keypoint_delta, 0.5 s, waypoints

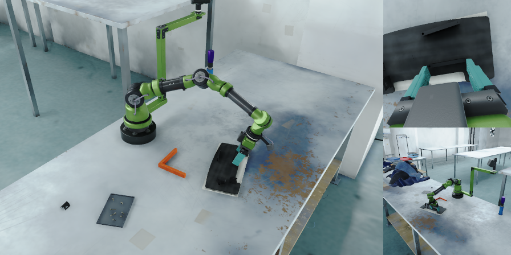R 229 969 1207, -35 93 10, 29 0 96, 81. Camera 1005, 2 56 83, 100 -3 0

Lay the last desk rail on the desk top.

R500505500503499510497499490
